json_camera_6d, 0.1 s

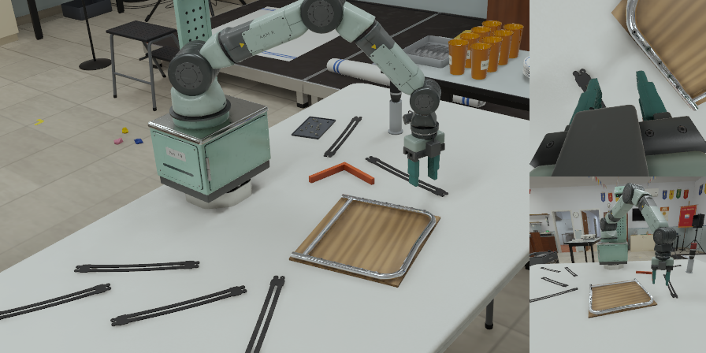R 409 2 1877, 8 88 47, -88 28 -38, 50. Camera 1006, -8 -88 -47
{"arm": {"position": [0.409, 0.002, 1.877], "rotation": [0.464, 0.385, -0.798, -0.882, 0.282, -0.377], "gripper": 0.050}}

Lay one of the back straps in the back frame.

{"arm": {"position": [0.418, -0.026, 1.918], "rotation": [0.513, 0.369, -0.775, -0.855, 0.303, -0.422], "gripper": 0.050}}
